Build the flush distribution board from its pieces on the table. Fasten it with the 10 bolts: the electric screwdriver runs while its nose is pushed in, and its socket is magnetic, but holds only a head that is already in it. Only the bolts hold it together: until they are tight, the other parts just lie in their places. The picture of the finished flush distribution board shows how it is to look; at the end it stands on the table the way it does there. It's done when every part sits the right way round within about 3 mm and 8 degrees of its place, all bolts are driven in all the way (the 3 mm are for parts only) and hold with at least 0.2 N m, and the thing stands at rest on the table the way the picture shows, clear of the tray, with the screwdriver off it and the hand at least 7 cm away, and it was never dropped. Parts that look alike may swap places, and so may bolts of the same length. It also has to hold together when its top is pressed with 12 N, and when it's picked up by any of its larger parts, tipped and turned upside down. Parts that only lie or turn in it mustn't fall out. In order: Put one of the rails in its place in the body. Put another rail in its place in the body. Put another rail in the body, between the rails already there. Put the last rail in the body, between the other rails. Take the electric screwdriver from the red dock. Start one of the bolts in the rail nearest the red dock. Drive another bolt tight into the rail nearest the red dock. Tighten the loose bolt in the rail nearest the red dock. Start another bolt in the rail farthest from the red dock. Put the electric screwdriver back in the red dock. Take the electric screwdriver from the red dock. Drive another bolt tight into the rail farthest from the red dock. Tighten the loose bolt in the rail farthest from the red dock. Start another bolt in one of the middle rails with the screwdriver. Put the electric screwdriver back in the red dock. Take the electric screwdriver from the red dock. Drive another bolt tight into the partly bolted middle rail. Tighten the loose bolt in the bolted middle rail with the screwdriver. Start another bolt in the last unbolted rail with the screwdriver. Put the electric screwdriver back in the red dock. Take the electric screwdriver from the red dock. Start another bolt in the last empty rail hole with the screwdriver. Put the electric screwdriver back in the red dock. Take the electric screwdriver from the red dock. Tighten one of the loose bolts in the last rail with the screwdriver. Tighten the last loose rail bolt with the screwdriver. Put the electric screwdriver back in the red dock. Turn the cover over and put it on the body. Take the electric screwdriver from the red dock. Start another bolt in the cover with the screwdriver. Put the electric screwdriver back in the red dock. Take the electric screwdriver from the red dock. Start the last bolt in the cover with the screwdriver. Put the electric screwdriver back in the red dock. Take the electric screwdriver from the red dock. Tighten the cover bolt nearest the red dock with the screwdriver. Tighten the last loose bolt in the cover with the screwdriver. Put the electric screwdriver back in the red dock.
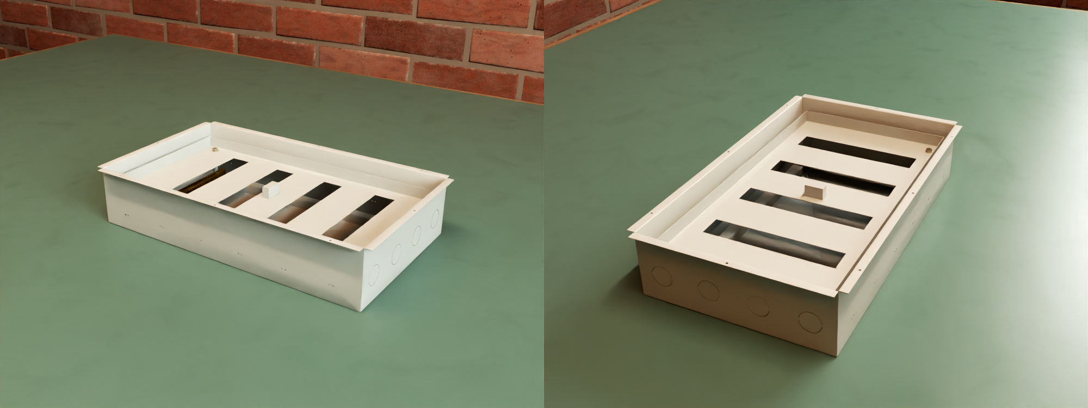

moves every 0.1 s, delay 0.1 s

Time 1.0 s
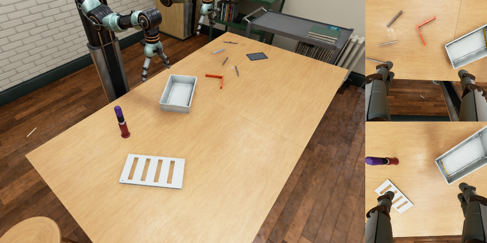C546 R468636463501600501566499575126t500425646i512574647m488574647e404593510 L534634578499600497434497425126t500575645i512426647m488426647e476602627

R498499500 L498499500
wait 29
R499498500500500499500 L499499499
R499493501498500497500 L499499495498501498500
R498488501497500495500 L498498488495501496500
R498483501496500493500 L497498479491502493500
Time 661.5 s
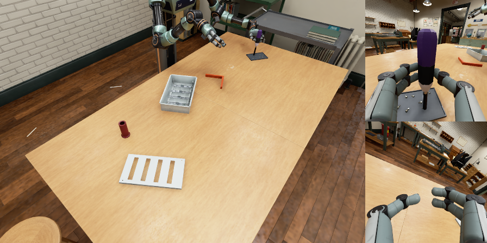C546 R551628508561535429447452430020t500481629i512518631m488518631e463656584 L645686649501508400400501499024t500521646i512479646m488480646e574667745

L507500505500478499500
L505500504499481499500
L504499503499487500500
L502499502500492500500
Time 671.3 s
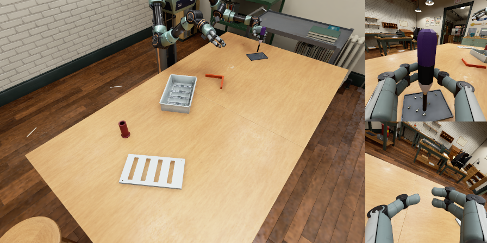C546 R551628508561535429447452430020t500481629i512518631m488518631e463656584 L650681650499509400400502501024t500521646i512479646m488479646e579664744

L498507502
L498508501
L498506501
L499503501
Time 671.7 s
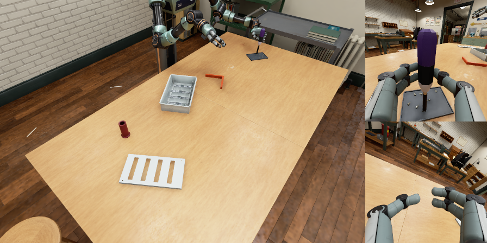C546 R551628508561535429447452430020t500481629i512518631m488518631e463656584 L650685651499509400400502501024t500521646i512479646m488479646e579664743

L499502501
L499500501
hold
hold
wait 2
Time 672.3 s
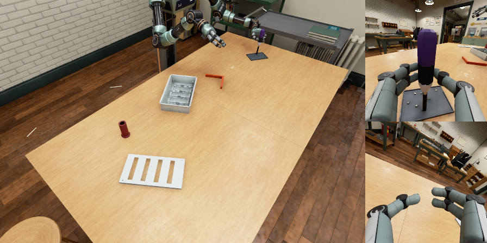C546 R551628508561535429447452430020t500481629i512518631m488518631e463656584 L650686651499509400400502501024t500521646i512479646m488479646e579664743

hold
hold
hold
hold
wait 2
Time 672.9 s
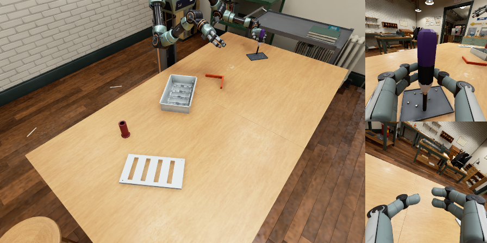C546 R551628508561535429447452430020t500481629i512518631m488518631e463656584 L650686651499509400400502501024t500521646i512479646m488479646e579664743

hold
hold
hold
hold
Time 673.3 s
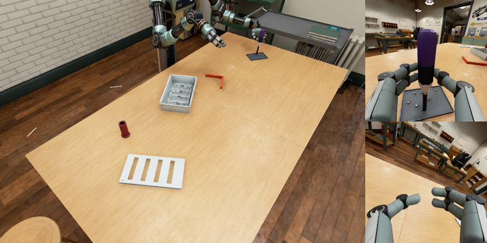C546 R551628508561535429447452430020t500481629i512518631m488518631e463656584 L650686651499509400400502501024t500521646i512479646m488479646e579664743

hold
hold
hold
hold
hold
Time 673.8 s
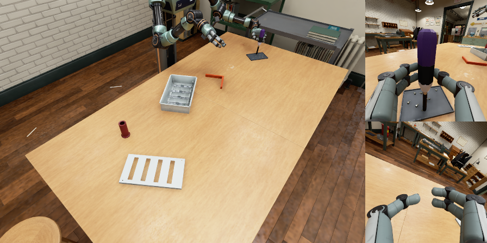C546 R551628508561535429447452430020t500481629i512518631m488518631e463656584 L650686651499509400400502501024t500521646i512479646m488479646e579664743

hold
hold
hold
hold
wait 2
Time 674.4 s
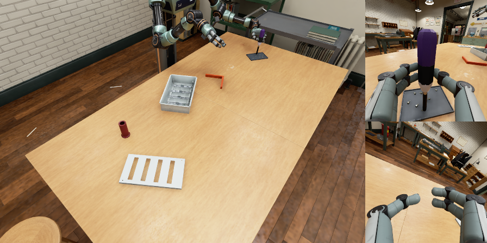C546 R551628508561535429447452430020t500481629i512518631m488518631e463656584 L650686651499509400400502501024t500521646i512479646m488479646e579664743

hold
hold
hold
hold
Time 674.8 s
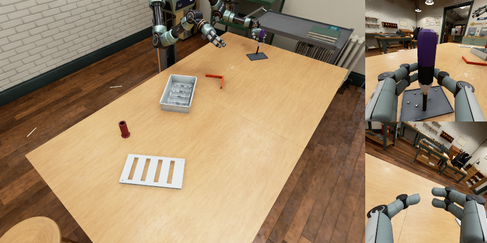C546 R551628508561535429447452430020t500481629i512518631m488518631e463656584 L650686651499509400400502501024t500521646i512479646m488479646e579664743

hold
hold
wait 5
L500499501
L501499501500499500500
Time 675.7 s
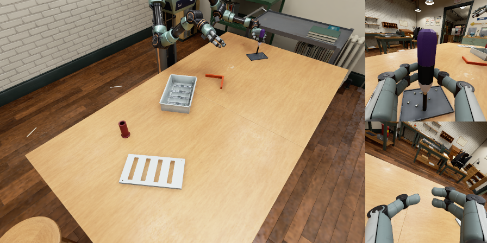C546 R551628508561535429447452430020t500481629i512518631m488518631e463656584 L650686651499509400400502501024t500521646i512479646m488479646e579664743

L503499502500493500500
L505499503500487500500
L505499504500482500500
L505499504500480500500
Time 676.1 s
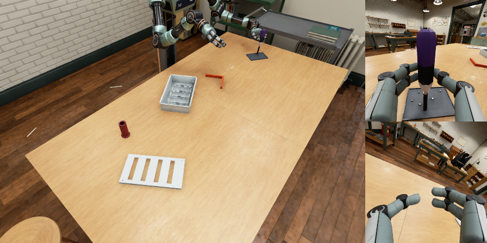C546 R551628508561535429447452430020t500481629i512518631m488518631e463656584 L652686652513509401401502487024t500520646i512479646m488479646e576666746

L505499504500479500500
L506499504500479499500
L505499503500482499500
L504499502500486500500
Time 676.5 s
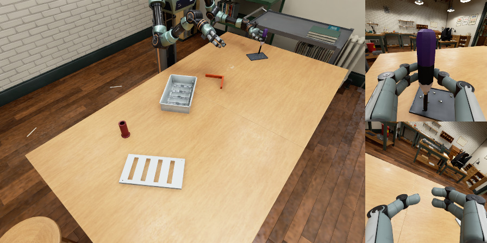C546 R551628508561535429447452430020t500481629i512518631m488518631e463656584 L656686654543509410410502457024t500521646i512479646m488480646e566670751

L503499502500492500500
L501498501
L500493500
L500488499
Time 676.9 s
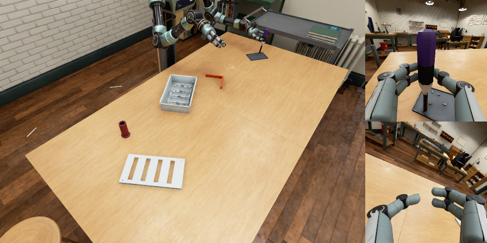C546 R551628508561535429447452430020t500481629i512518631m488518631e463656584 L657686654552510415414502448024t500521646i512479646m488479646e562672750

L501484498
L501485498
L500489499
hold
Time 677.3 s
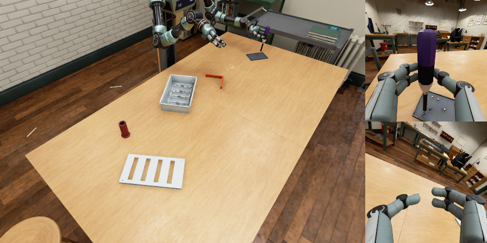C546 R551628508561535429447452430020t500481629i512518631m488518631e463656584 L658680653551509415414502449024t500520646i512479646m488479646e564671751

hold
hold
hold
hold
hold
hold
hold
hold
hold
Li500518494
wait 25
L499498499500500499500
L498497496501501498500
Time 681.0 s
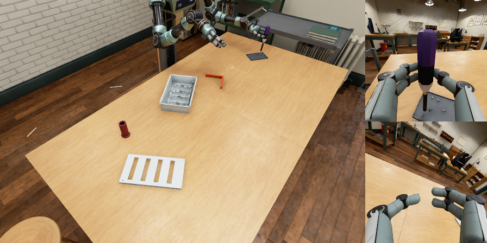C546 R551628508561535429447452430020t500481629i512518631m488518631e463656584 L658680653551509415414502449024t500521646i512479646m488479646e564671751

L498495491503504497500
L497494484506508495500m500518494
L496494478509511493500
L495493474512513492500
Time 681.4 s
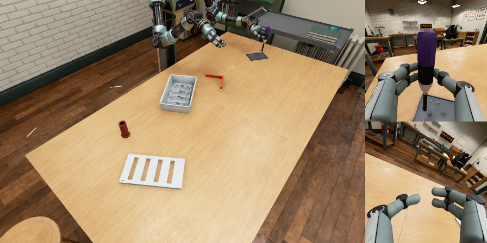C546 R551628508561535429447452430020t500481629i512518631m488518631e463656584 L657679647545512411411510456024t500520646i512479646m488479646e566671748

L495493472514515491500
L496496475515516492500m500518493
L497498477516516494500
L497500482516515496500
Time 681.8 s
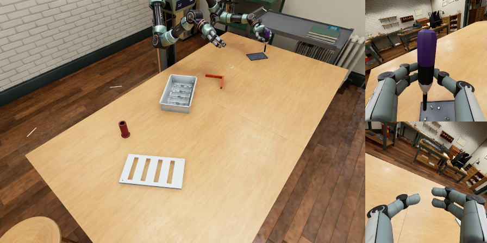C546 R551628508561535429447452430020t500481629i512518631m488518631e463656584 L655678635526527407406529482024t500520646i512479646m488479646e573669737

L497502486517514497500
L496503489518514498500
L495504493518513499500
L493506496519513501500
